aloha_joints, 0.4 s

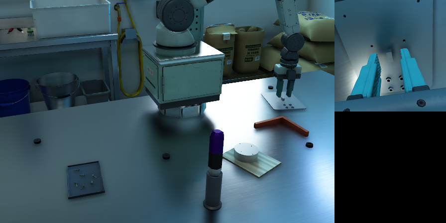R joints -80 56 -3 106 8 19 86, 97 418 797, 0 0 -100, 26 96 0, 32. Camera 1160 -483 1364, -84 30 -44, 34 94 -1
[-1.403, 0.970, -0.059, 1.854, 0.148, 0.326, 1.495, 0.34]

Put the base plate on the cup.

[-1.400, 1.008, -0.054, 1.841, 0.152, 0.299, 1.491, 0.34]
